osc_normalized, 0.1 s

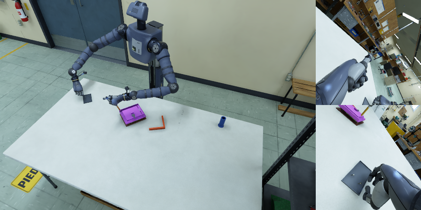R 613 -259 801, -2 -5 -100, 34 94 -5, 4, tips 17 33 107, 18 60 108, 6 43 74, -10 40 66, -21 39 60. L 577 124 1004, 27 -96 2, -94 -25 24, 0, tips 65 -95 80, 22 -32 66, 5 -29 62, -11 -29 62, -28 -38 71. Base. Camera 1104 1195 2042, -51 -49 -71, -69 72 0

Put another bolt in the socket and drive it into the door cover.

[0.006, 0.009, -0.032, -0.003, 0.001, 0.007, 0.92, 0.000, 0.000, 0.000, 0.000, 0.000, 0.000, 0.000, 0.000, 0.000, 0.000, 0.000, 0.000, 0.000, 0.000, 0.000, -0.035, -0.003, 0.042, 0.013, -0.052, 0.002, 1.00, 0.000, 0.000, 0.000, 0.000, 0.000, 0.000, 0.000, 0.000, 0.000, 0.000, 0.000, 0.000, 0.000, 0.000, 0.000, 0.000, 0.000, 0.000]
